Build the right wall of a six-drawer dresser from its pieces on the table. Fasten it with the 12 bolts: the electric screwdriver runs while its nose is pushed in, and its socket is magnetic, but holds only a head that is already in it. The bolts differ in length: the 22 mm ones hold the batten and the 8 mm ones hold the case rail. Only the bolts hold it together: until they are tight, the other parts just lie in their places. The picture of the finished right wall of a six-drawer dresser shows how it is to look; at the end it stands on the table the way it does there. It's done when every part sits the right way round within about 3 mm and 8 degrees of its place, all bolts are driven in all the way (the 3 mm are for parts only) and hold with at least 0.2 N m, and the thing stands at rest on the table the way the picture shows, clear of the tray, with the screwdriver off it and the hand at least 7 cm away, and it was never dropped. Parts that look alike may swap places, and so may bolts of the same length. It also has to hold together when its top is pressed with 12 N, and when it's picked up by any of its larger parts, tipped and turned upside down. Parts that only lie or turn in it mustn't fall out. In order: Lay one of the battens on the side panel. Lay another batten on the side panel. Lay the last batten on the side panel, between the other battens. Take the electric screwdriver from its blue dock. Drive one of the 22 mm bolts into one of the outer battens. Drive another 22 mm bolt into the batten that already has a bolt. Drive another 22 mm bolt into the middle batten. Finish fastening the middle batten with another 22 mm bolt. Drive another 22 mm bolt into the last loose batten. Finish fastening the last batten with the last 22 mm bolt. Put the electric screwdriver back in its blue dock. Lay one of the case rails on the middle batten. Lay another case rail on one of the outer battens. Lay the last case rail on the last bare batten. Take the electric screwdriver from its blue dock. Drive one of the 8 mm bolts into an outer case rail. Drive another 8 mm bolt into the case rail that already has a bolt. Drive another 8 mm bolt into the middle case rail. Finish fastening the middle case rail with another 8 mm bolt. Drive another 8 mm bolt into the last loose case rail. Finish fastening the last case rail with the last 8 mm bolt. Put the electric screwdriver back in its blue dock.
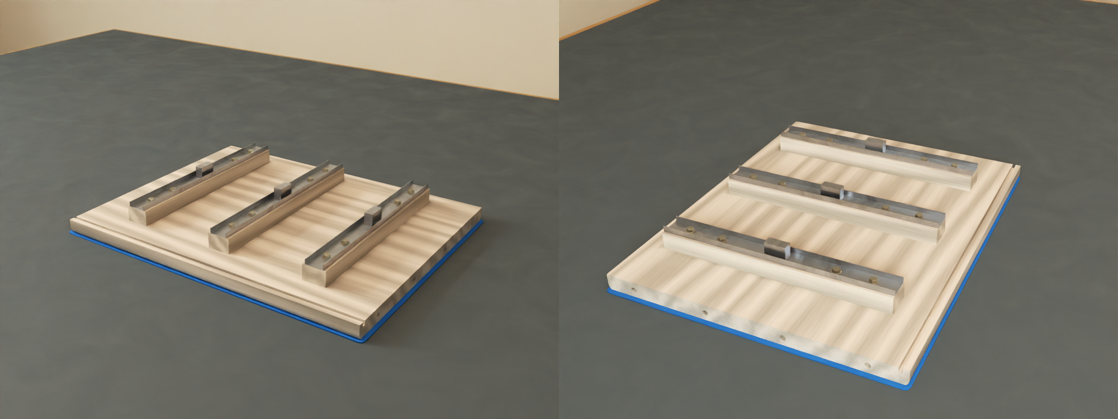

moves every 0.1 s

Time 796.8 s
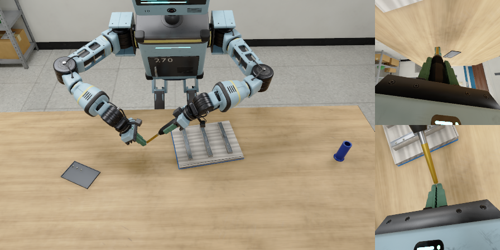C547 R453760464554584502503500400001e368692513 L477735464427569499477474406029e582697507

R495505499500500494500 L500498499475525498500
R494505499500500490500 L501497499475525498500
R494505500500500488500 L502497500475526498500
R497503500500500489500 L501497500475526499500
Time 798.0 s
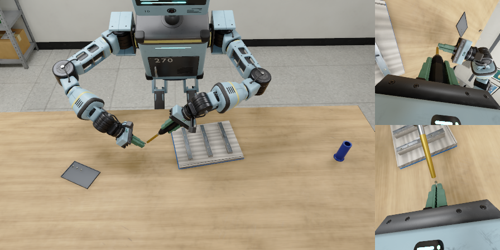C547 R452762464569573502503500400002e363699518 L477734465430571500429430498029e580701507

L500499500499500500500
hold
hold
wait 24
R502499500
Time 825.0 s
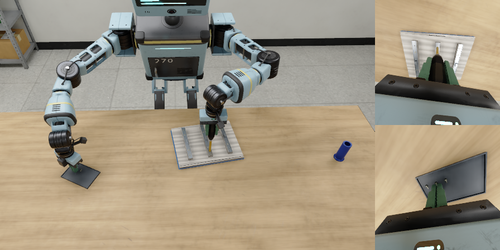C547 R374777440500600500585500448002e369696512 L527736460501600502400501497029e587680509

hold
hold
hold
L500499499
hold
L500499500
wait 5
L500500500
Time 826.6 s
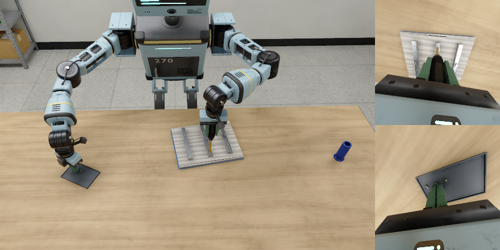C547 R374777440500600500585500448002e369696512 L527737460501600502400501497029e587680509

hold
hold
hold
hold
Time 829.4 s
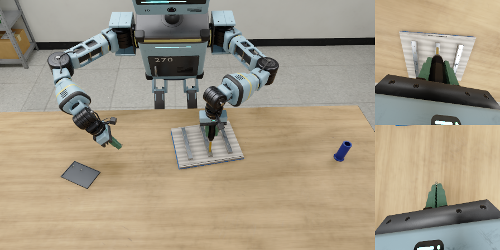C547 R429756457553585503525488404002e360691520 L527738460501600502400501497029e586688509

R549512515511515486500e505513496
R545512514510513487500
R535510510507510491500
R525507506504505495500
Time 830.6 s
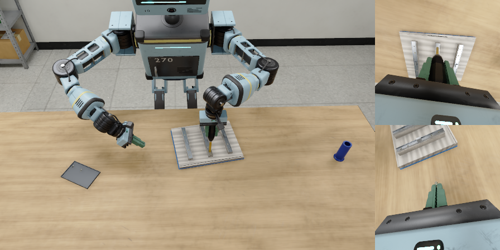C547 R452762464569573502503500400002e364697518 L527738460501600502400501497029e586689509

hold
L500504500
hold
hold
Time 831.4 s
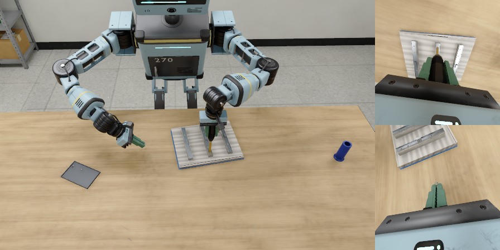C547 R452762464569573502503500400002e364697518 L527738460501600502400501497029e587689509

L500504500
hold
hold
hold
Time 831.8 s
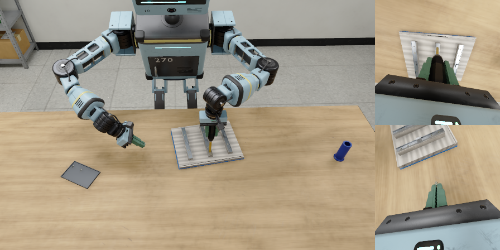C547 R452762464569573502503500400002e364697518 L527738460501600502400501497029e587689509

hold
hold
hold
hold
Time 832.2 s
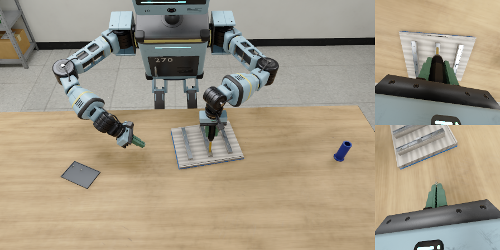C547 R452762464569573502503500400002e364697518 L527738460501600502400501497029e587689509

hold
hold
hold
hold
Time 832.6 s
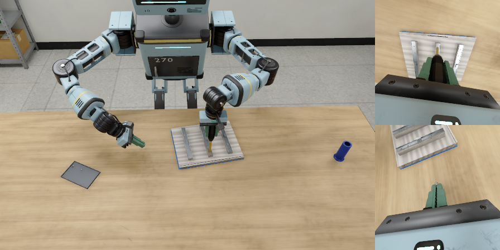C547 R452762464569573502503500400002e364697518 L527738460501600502400501497029e587689509

hold
hold
hold
hold
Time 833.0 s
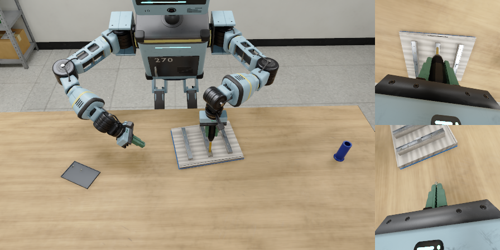C547 R452762464569573502503500400002e364697518 L527738460501600502400501497029e587689509

hold
hold
hold
hold
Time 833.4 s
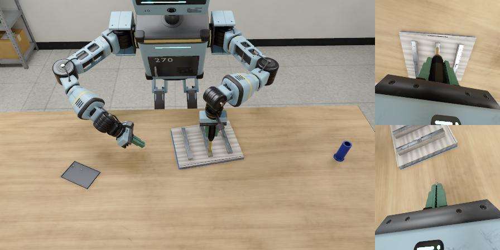C547 R452762464569573502503500400002e364697518 L527738460501600502400501497029e587689509

hold
hold
hold
hold
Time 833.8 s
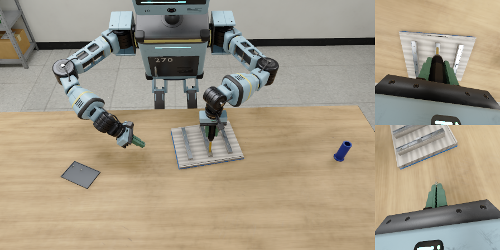C547 R452762464569573502503500400002e364697518 L527738460501600502400501497029e587689509

hold
hold
hold
hold
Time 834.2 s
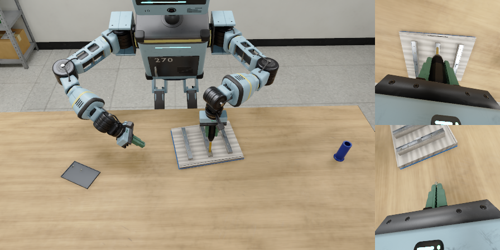C547 R452762464569573502503500400002e364697518 L527738460501600502400501497029e587689509

hold
hold
hold
hold
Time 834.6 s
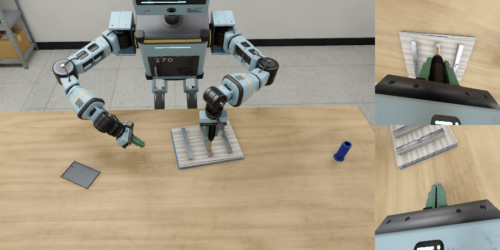C547 R452762464569573502503500400002e364697518 L527738460501600502400501497029e587689509

hold
hold
hold
hold
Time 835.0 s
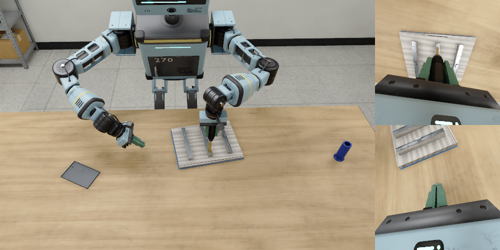C547 R452762464569573502503500400002e364697518 L527738460501600502400501497029e587689509

hold
hold
hold
hold
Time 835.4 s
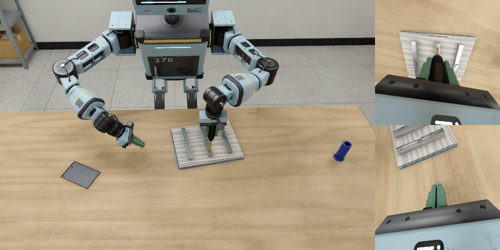C547 R452762464569573502503500400002e364697518 L527738460501600502400501497029e587689509

hold
hold
hold
hold
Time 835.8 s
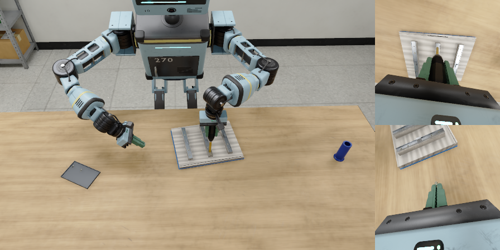C547 R452762464569573502503500400002e364697518 L527738460501600502400501497029e587689509

hold
L500497500
L500486500
L493475500500500503500
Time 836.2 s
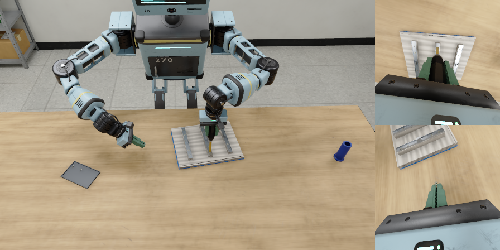C547 R452762464569573502503500400002e364697518 L527736460501600502400501497029e587688509

L483466501500500508500
L468473503499500515500
L454488505499500521500
L447499506500501524500e497517499
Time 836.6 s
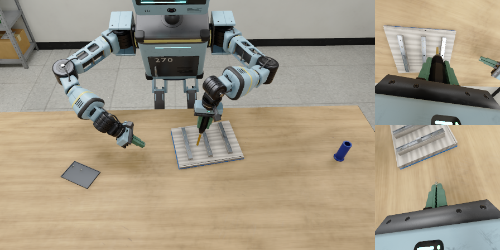C547 R452762464569573502503500400002e364697518 L515726461480598501402480497029e585688508

L446501506500501525500
L448504506499500526500
L450509507499500526500
L454511506499500523500
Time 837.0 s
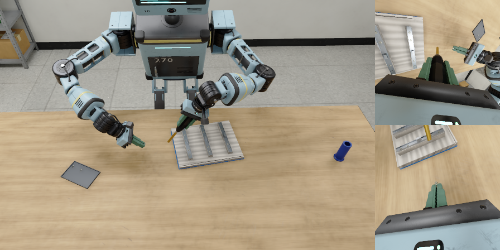C547 R452762464569573502503500400002e364697518 L492728464446584501416446498029e583699508

L458511503499500519500e491526501
L466511502499500513500
L477511500500500507500
L487508500
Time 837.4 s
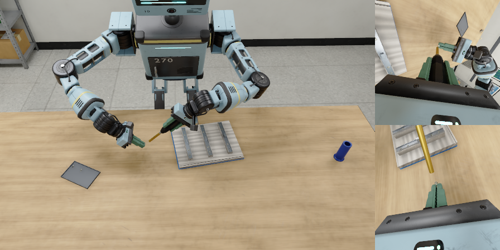C547 R452762464569573502503500400002e364697518 L478733465430572500428430499029e579708508

hold
hold
L500500500
L500500500
hold
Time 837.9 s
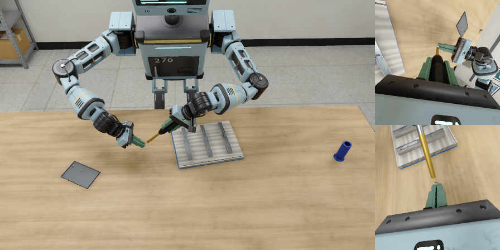C547 R452762464569573502503500400002e364697518 L477734465430572500428430499029e578709508

hold
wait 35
R502498502501500500500
R504496503
R505496502
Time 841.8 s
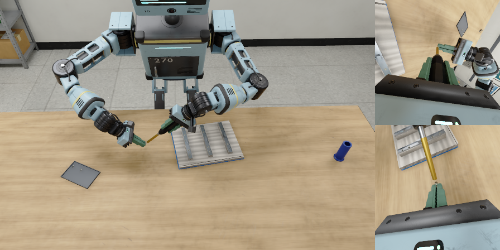C547 R453761464569573503503501400002e364697517 L477734465430572500428430499029e578709508

R504497501
R502497500
R502497500
R502498501
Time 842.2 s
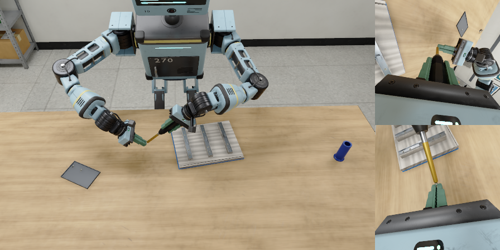C547 R454760465568573503503501400002e364697517 L477734465430572500428430499029e578709508

R502499502
R502500500
R502500499
R502500500500500500500
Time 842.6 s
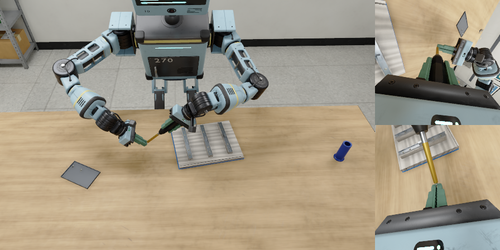C547 R455760464568573503503501400002e365697517 L477734465430572501428430499029e578709508

R502499501500500502500 L500500500501499500500
R501499501500500506500 L500500500504495501500
R500498501499500510500e507483492 L500500499509490501500
R500497501499500511500 L500500499515484501500
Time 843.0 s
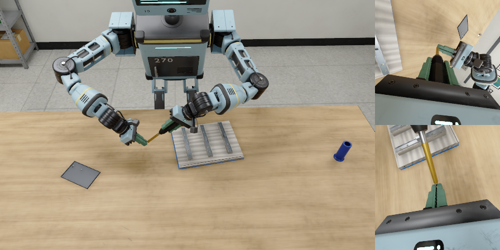C547 R454760465560580502502500400002e366693515 L477734465430571501429431485029e578709508

R500497500500500510500 L500500499520479501500
R501499501501500506500 L500501500523475501500
L500500500524475501500
L500500500525475501500
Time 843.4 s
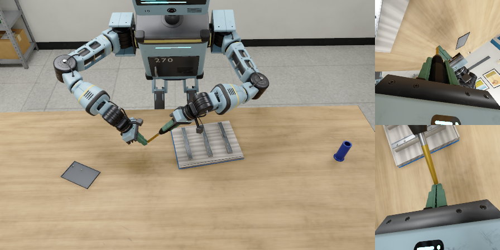C547 R454760465554584502502501400001e369689512 L477734465429571501443444439029e579708508

L500500500524475501500e503497500
L500500500524475501500
L501500500524475501500
L500500500521478501500
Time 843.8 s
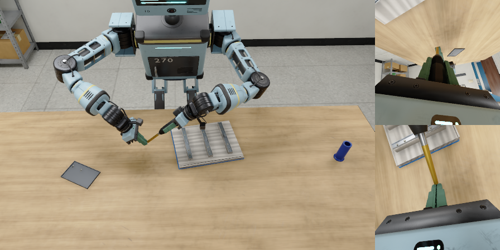C547 R454760465554584502502501400001e369689513 L478734465428570501472472408029e580708508

L500500500517482501500
L500500500510489501500
hold
hold
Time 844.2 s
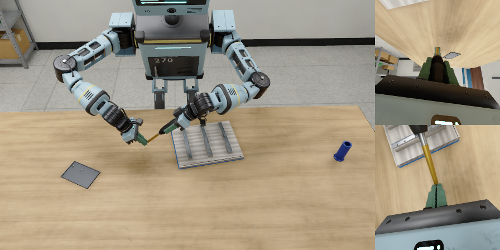C547 R454760465554584502502501400002e369689513 L478734465428569500484484403029e580708509

hold
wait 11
R501500501500499500515
R501500501500499500507
R500500500500500500500
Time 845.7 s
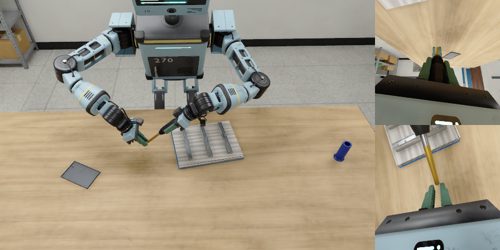C547 R455760465554584503503501400008e369689512 L478734465428569500484484403029e580708509

L500499500
hold
hold
hold
R493493499499499500500
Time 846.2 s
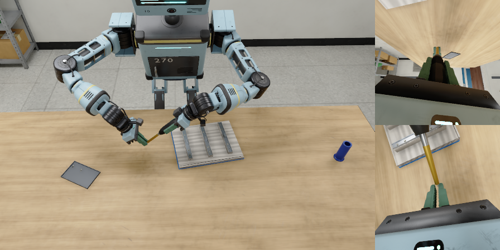C547 R454759465554584502503501400007e369689512 L478734464428569500484484403029e580708509

R484486497498498501500 L501499500
R471489491495492504500 L506494502498502498500
R460499486492485508500e494494505 L514489505496505496500
R454505482491482510500 L523484514491512491500
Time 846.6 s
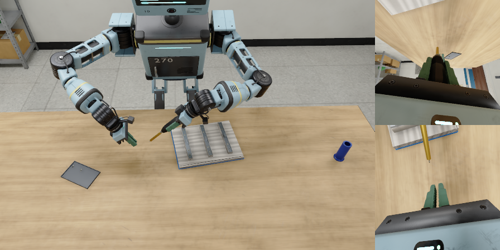C547 R440757460547588502518493402007e365687515 L482731466431573501478480404029e582706509

R453506479491480511500 L529482523485520485500e516472502
R452507479491479511500 L532482527482526481500
R450508479491479511500 L535485528482528480500
R451509480492479510500 L536489527485530480500
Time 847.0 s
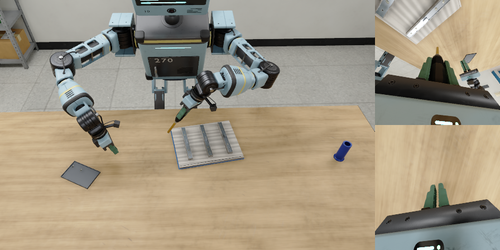C547 R419760451532595502549486414007e365687516 L496725478454589501438469428029e588694510

R453508479493479511500 L537491526487531480500
R454510479494479511500e508500493 L537496527490532480500
R454511479495478511500 L536500528492533480500
R453510479496478511500 L534503527495531481500e506485504
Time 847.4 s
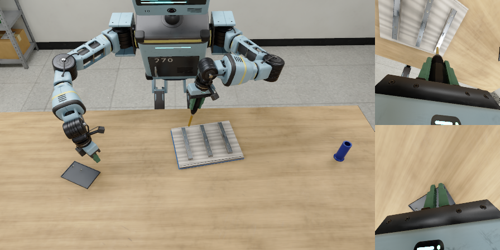C547 R399764443516599502575489435007e367688513 L511724489483598502406484469029e592686512

R453509480497478511500 L531505525497529482500
R456507481497480510500 L523506519498522487500
R462506483497483509500 L514507512499513492500
R473508488498488507500 L508506506500507496500
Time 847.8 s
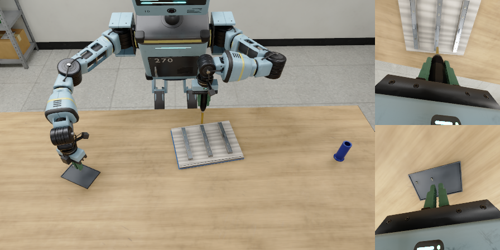C547 R381767435502600501591498459007e373691509 L520727497500600502400500497029e594684514

R484510493499492504500 L503502502
R493508497
hold
hold
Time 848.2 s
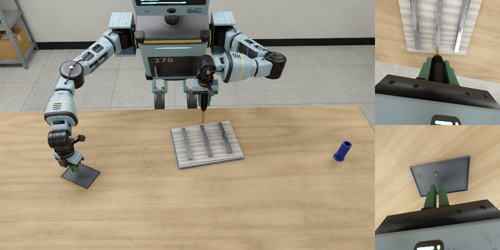C547 R378770434500600501593500463007e375693508 L520727497501600502400501498029e595684514

hold
hold
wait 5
L500499500500500499500
hold
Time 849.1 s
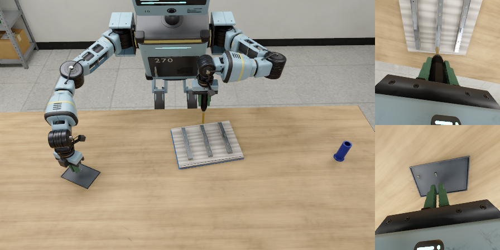C547 R378770434500600500593500463007e375693508 L520727497501600502400501498029e594684514

hold
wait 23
R501502501 L500501501
R503508505500503500500 L500507503
R504513508500505500500 L500513505
